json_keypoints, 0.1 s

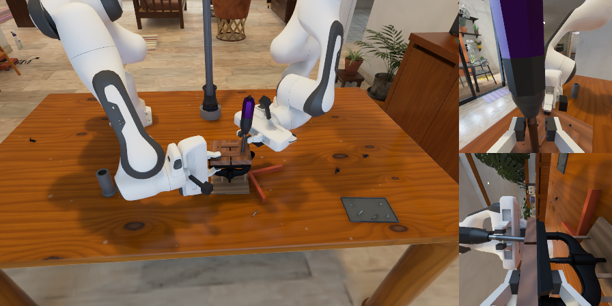R 497 14 133, -35 94 0, 0 0 -100, 34. L 470 102 206, 57 -82 4, -82 -57 1, 24. Camera 1118 3 669, -78 6 -63, 7 100 1
{"right": {"points": [538.0, -98.5, 133.2, 496.7, 14.2, 159.5, 496.6, 14.0, 105.9]}, "left": {"points": [401.5, 200.3, 201.8, 452.6, 89.6, 206.4, 488.2, 114.6, 206.2]}}

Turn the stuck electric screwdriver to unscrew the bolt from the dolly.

{"right": {"points": [537.2, -96.6, 133.0, 495.6, 16.0, 142.7, 495.7, 15.9, 122.7]}}
